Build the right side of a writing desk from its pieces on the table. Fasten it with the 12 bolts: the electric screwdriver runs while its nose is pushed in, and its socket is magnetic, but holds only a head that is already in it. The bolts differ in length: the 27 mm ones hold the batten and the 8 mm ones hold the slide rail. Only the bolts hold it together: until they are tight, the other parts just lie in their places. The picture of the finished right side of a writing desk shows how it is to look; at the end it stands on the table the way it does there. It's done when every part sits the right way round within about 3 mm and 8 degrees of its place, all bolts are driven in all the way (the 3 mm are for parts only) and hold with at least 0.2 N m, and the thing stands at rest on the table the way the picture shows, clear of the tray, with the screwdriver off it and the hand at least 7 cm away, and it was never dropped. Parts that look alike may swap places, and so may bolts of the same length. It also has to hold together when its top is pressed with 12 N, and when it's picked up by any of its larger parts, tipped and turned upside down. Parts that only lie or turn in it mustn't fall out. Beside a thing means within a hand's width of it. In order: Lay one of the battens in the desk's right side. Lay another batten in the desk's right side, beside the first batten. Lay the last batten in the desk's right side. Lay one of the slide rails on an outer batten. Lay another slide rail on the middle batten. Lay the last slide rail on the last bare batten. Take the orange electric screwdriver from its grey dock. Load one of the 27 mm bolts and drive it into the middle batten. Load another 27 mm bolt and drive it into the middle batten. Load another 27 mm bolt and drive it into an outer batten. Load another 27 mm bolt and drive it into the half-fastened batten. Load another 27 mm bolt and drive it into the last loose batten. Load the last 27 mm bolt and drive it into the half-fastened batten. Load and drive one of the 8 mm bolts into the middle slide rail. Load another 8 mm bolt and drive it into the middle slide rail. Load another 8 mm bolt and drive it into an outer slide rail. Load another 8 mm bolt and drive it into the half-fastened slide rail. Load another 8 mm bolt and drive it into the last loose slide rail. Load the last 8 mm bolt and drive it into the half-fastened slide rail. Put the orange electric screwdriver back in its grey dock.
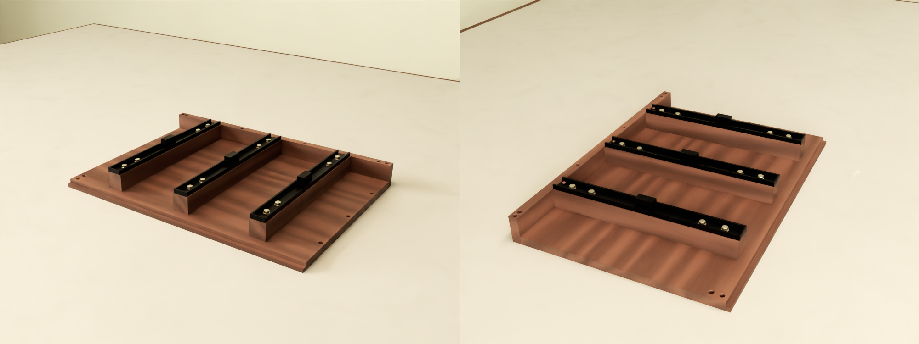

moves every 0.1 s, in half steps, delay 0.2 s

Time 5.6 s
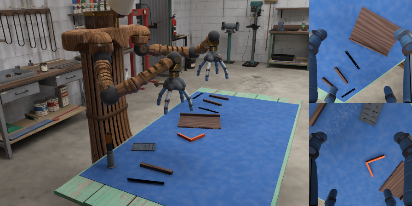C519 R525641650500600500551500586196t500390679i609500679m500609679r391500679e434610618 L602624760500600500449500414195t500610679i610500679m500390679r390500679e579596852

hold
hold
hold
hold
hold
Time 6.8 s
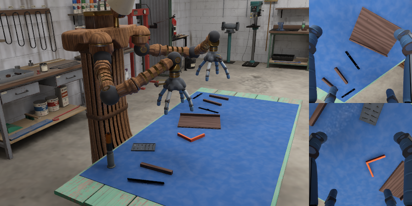C519 R525641650500600500551500586196t500390679i609500679m500609679r391500679e434610617 L603624760499600500449500414195t500610679i619500675m500390679r381500675e579596852

Li512500491r488500491
hold
hold
hold
hold
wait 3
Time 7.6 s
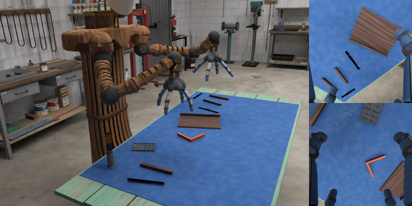C519 R525641650500600500551500586196t500390679i609500679m500609679r391500679e434610617 L603624760499600500449500414195t500610679i646500658m500390679r354500658e579596852

R497500500500502500500t500502500i498500500m500498500r502500500 Lt500498500m500502500
R493506493500512500500t500508500i493500500m500492500r507500500e490488495 L494500500t500492500m500508500e501494499
R488514481500524500500t500512500i488500500m500488500r512500500e475472488 L492502500500502500500t500488500m500512500e501486504
R480522464500544500500t500510500i489500500m500489500r511500500e457456480 L486504502500504500500t500489500m500511500e500484508
R475534452500562500500t500508500i489500500m500489500r511500500e443442477 L481508504500506500500t500492500m500511500e500486511
R470542441500574497500t500505500i489500500m500489500r511500500e437438479 L477510502500508500500t500495500m500511500e498480513
R466546436500578497500t500505500i489500500m500489500r511500500e441476489 L473514500500508500500t500495500m500511500e498472515
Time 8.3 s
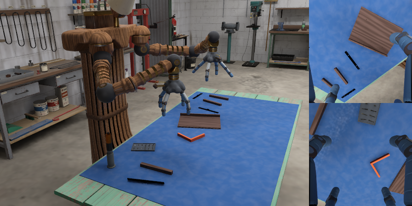C519 R523645645500600500567501574176t500402679i598500679m500597679r403500679e428605615 L601625760499600500448500415176t500598679i646500658m500402679r354500658e579594853

R464546438501580499500t500506500i489500500m500489500r511500500 L469518499500510500500t500494500m500511500e498470518
R465546439501580499500t500507500i489500500m500489500r511500500 L465522500499512501500t500493500m500511500e497472517
R467544438500578500500t500508500i489500500m500489500r511500500 L460524504499512501500t500492500m500511500e495472521
R467546441499578501500t500509500i489500500m500489500r511500500 L457524507499512501500t500492500m500512500e495470521
R468548439497580500500t500509500i489500500m500489500r511500500 L459526506499514501500t500492500m500512500e495470515
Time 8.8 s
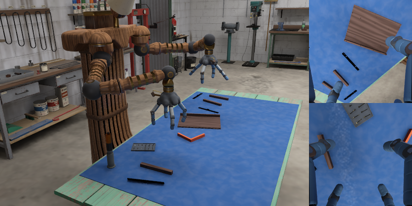C519 R516656630500600500599500515152t500411679i583500679m500582679r417500679e412601612 L595629759500600501441501419152t500589679i646500658m500417679r354500658e578586859

R471548440499578499500t500509500i488500500m500488500r512500500e471538510 L459526503499514501500t500492500m500512500e497470511
R470548438499578499500t500509500i495500500m500495500r505500500 L460524501500512500500t500492500m500512500
R467550438499578501500t500509500i495500500m500495500r505500500 L460524501500512500500t500492500m500512500
R468556442499576501500t500511500e483540514 L457524501499514501500t500491500m500512500
R472558447497572500500t500504499i491500498m500491498r509500498 L457522501499514501500t500489500m500513500e500514500
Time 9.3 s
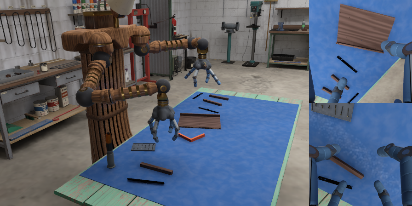C519 R506671610500600500577500436119t500426679i565500679m500565679r435500679e402612615 L582637760500600501431501428118t500575679i646500658m500437679r354500658e577579863

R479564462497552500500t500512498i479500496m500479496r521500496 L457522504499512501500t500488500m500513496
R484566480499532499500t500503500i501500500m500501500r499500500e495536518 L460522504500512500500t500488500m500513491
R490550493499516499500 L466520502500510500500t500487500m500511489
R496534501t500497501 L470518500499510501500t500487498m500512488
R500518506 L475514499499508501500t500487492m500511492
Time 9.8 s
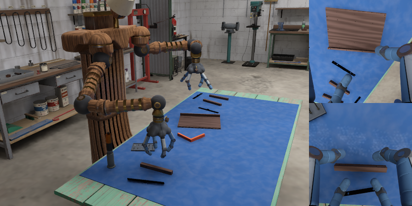C519 R499689597500600501529501404091t500441678i551500677m500551677r449500677e397624620 L571644760500600500422500438081t500558679i646500658m500457675r354500658e577582864

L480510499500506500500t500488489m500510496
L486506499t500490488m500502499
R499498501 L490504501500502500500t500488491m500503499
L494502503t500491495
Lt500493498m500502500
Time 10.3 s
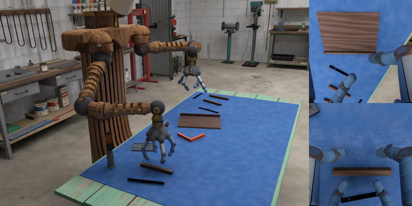C519 R499694597500600500527500404104t500438679i562500679m500562679r438500679e397626621 L565648759500600500418500443045t500537668i646500658m500472663r354500658e577585862

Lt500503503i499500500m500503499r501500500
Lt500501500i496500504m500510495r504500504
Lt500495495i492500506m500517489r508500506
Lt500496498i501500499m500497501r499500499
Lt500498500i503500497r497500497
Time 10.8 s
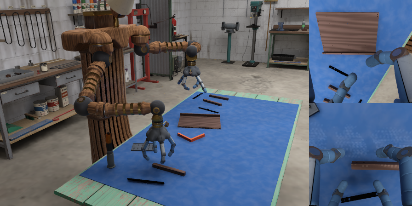C519 R499694597500600500527500404104t500438679i562500679m500562679r438500679e397626621 L564649759500600500418500443035t500530665i645500658m500475662r355500658e577585862

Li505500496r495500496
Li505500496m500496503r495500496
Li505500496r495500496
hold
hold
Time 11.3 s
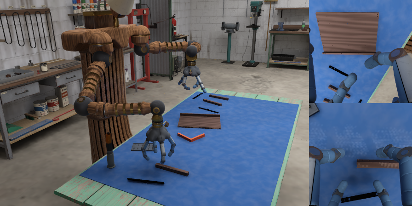C519 R499694597500600500527500404104t500438679i562500679m500562679r438500679e397626621 L564649759500600500418500443032t500526663i642500661m500475662r358500661e577585862

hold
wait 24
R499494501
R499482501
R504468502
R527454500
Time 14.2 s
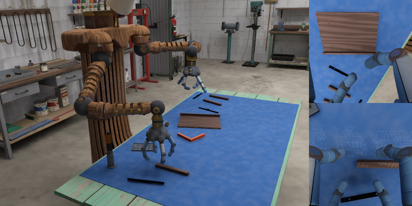C519 R499694597500600500527500404104t500438679i562500679m500562679r438500679e397626621 L564649759500600500418500443032t500526663i646500658m500474663r354500658e577585862

R551446496500502500500e559466481
R574464491
R588488489499502501500
R575524490
R553548492499502499500e558510506
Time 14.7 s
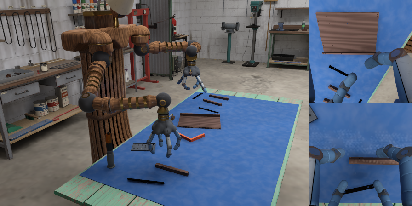C519 R509684596500600500527500404104t500438679i562500679m500562679r438500679e407620618 L564649759500600500418500443032t500526663i646500658m500474663r354500658e577585862

R524548497
R504534499
R496518501
R497506503
hold
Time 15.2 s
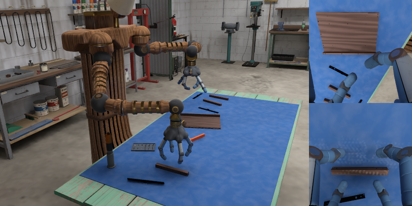C519 R522693593499600500525501403104t500438679i562500679m500562679r438500679e421622619 L564649759500600500418500443032t500526663i646500658m500474663r354500658e577585862

hold
hold
hold
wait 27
R496500496t500505500i495500500m500495500r505500500
R491504487t500511500i489500500m500489500r511500500
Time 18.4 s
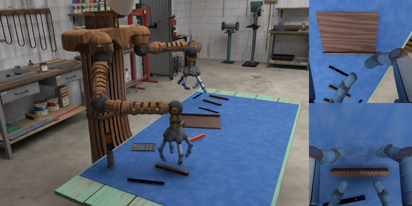C519 R522694594500600500525500403104t500438679i562500679m500562679r438500679e420622619 L564649759500600500418500443032t500526663i646500658m500474663r354500658e577585862

R481512474t500512500i488500500m500488500r512500500
R472520458t500513500i488500500m500488500r512500500
R473528459t500502500i499500500m500499500r501500500e496502501
R484538477t500505499i494500499m500494499r506500499
R495538494t500508498i489500497m500489497r511500497
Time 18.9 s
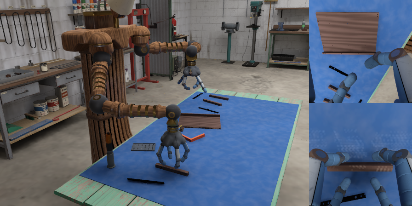C519 R517698586500600500525500403076t500453679i549500679m500548679r451500679e418623619 L564649759500600500418500443032t500526663i646500658m500474663r354500658e577585862

R499530501t500510497i486500496m500486496r514500496
R499518501t500507498i490500497m500490497r511500497
Rt500505499i493500499m500493499r507500499
hold
Rt500494503i508500504m500508504r492500504
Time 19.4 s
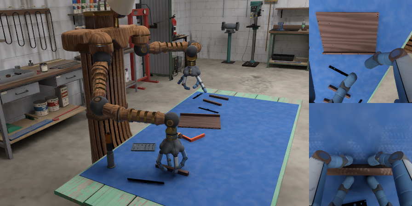C519 R516707584500600500525500403054t500462676i536500675m500536675r465500675e418626621 L564649759500600500418500443032t500526663i646500658m500474663r354500658e577585862

Rt500498503i504500504m500504504r497500504
Rt500501502i501500503m500501503r499500503
Rt500505500i496500500m500496500r504500500
Rt500506500i494500500m500494500r506500500
Rt500505500i494500500m500494500r506500500
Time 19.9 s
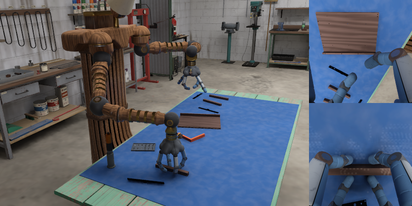C519 R516706584500600500525500403055t500463679i538500679m500538679r463500679e418626621 L564649759500600500418500443032t500526663i646500658m500474663r354500658e577585862

Rt500505500i495500500m500495500r505500500
Rt500505500i494500500m500494500r506500500
Rt500505500i494500500m500494500r506500500
Rt500505500i494500500m500494500r506500500
Rt500505500i494500500m500494500r506500500
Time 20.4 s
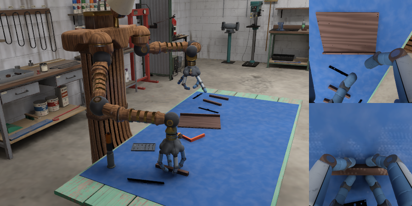C519 R516706584500600500525500403041t500470679i531500679m500530679r470500679e418626621 L564649759500600500418500443032t500526663i646500658m500474663r354500658e577585862

Rt500500499i499500500m500497500r501500500
Rt500503498i495500497m500495497r506500497
Rt500506497i491501495m501491495r510500495
Rt500509496i488501494m501488494r513499494
Ri489502495m502490495r510498495
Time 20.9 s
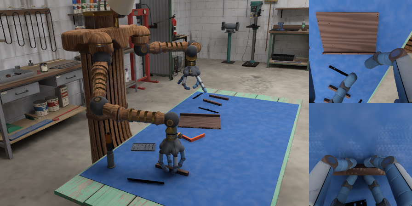C519 R516706584500600500525500403031t500474679i525499679m499524679r475501679e418626621 L564649759500600500418500443032t500526663i646500658m500474663r354500658e577585862

Rr509496495
Ri491504496m504492496r509495495
Rr509494495
Ri492505496
hold
Rm505492496r509493496
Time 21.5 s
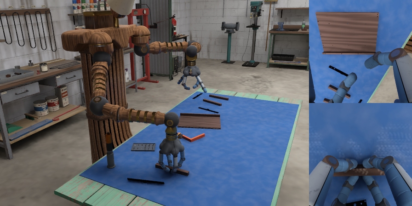C519 R516707584500600500525500403027t500476678i523498678m498522678r477502678e418626621 L564649759500600500418500443032t500526663i646500658m500474663r354500658e577585862

Ri492506496
R500494503r509492496
R499484501r509492495
R499470501i492506496m506492496
R501454501i492507496e505476490
R501450501
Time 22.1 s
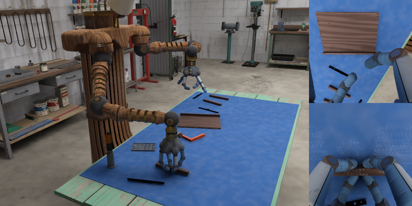C519 R516704584500600500525500403027t500476678i523498678m498522678r477502678e418626620 L564649759500600500418500443032t500526663i646500658m500474663r354500658e577585862

R499458501
R499472501
R499488501i491507496m507492496
Ri491508496
hold
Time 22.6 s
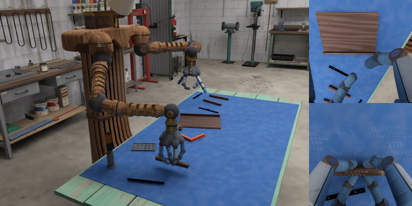C519 R516695584500600500525500403027t500476678i523498678m498522678r477502678e417621618 L564649759500600500418500443032t500526663i646500658m500474663r354500658e577585862

hold
Rm508492496
Ri491508495
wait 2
Rt499507497
R500492503t499507497
R498480504t499507497
R501462510t499507497
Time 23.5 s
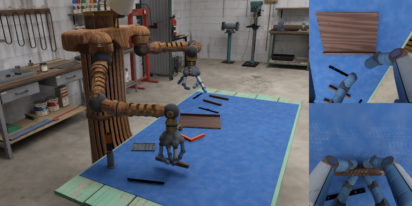C519 R516695584500600500525500403027t500476678i523498678m498523678r477502678e417621618 L564649759500600500418500443032t500526663i646500658m500474663r354500658e577585862

R503444524503500497500t499507497
R510442546507500496500t499507496e499484496
R513456573512500495500t499507496
R517470591514500492500t499507496
R518480595516500491500t499507497e497524508
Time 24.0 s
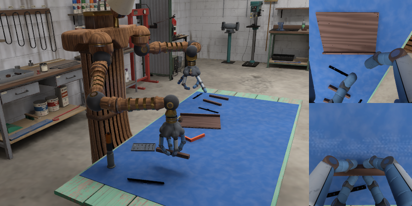C519 R518683591502600503525502403027t500476678i523499678m498523678r477502678e416618617 L564648759500600500418500443032t500526663i646500658m500474663r354500658e577585862

R519482594517500492500t499507497
R519484594517500492500t499507497
R522486597517500489500t499507497e507530513
R525490600517500489500t499507497
R526490599517500492500t499507497
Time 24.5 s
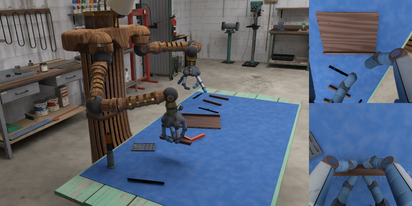C519 R523678615510598516526513404027t500476678i523499678m498523678r477502678e414625620 L564649759500600500418500443032t500526663i646500658m500474663r354500658e577585862

R526490599517500492500t499507496e518532516
R523486598516500491500t499507496
R519484600516500491500t499507496
R516484600517500489500t499507497e512534522
R516484597517500489500t499507497
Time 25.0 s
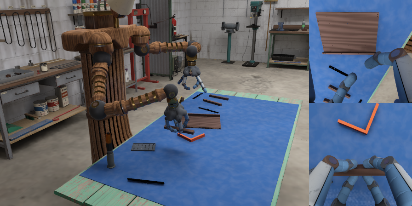C519 R531675645519593531527526407027t500476678i523499678m498523678r477502678e416634624 L564649759500600500418500443032t500526663i646500658m500474663r354500658e577585862

R515486598516500491500t499507497 L497498497497500503500
R515488598516498491500t499507497e515536525 L496498490491496505500
R515486595516498491500t499507497 L494496479483488511500
R516484594516500491500t499507496m508491495 L486492464472480520500
R518482595516500491500t499507496e520534528 L483488453467476526500
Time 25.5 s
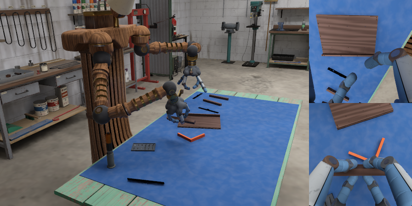C519 R536671673527585544530536412027t500476678i523499678m498523678r477502678e419643630 L564648757497600495419495441032t500526663i646500658m500474663r354500658e577587863

R519482597516500491500t499507496 L485488449464476528500
R518484595516500491500t499507497e522532529 L488490446462476533500
R517486586516500491500t499507497 L485494443462476535500
R514488571513500493500t499507497 L481502441465478536500e467598503
R508492553509500495500t499507497 L475514435469482531500
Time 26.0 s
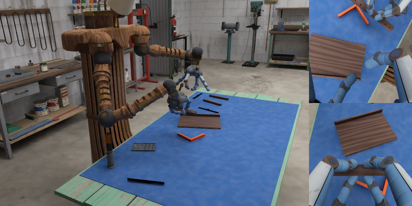C519 R542666700534576556533546418027t500476678i523499678m498523678r477502678e424653638 L560645742476589462441455433032t500526663i646500658m500474663r354500658e571606869

R504492534506500495500t499507497 L473526435476486525500
R501494516t499507497 L471538442485490516500
Rt499507496 L473540457491494508500
Rt499507496 L480530472
R497500500t499507496 L486520485
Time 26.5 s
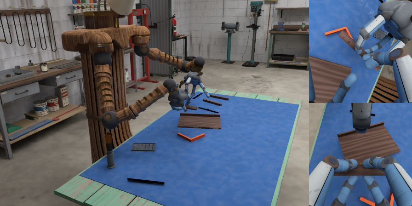C519 R544664711536571560535549421027t500476678i523499678m498523678r477502678e428657643 L553652725463572441464430438032t500526663i646500658m500474663r354500658e564629866

Rt499507497m508491496 L492508494e499502496
Rt499507497
Rt499507497
Rt499507497
Rt499507496
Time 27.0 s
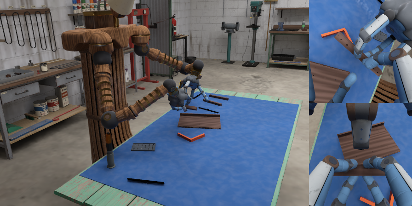C519 R544665710536571560535550421027t500476678i523499678m498523678r477502678e427657643 L551655722464571439464429439032t500526663i646500658m500474663r354500658e562633864

Rt499507496
Rt499507496
Rt499507497
Rt499507497
Rt499507497
Rt499507496
Rt499507496
Rt499507496
Rt499507497
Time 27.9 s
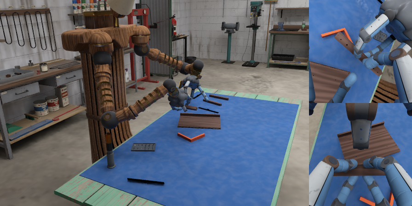C519 R544665710536571560535550421027t500476678i523499678m498523678r477502678e427657643 L551655722464571439464429439032t500526663i646500658m500474663r354500658e562633864

Rt499507497
Rt499507497
Rt499507497
Rt499507496m508491495
Rt499507496 Lt500499500m500501500
Rt499507497 L495504494i499500500m500502499r501500500
Rt499507497 L489514485499500499500t500498499i496500504m500504498r504500504
Rt499507497 L482524475t500498499i492500506m500504498r508500506
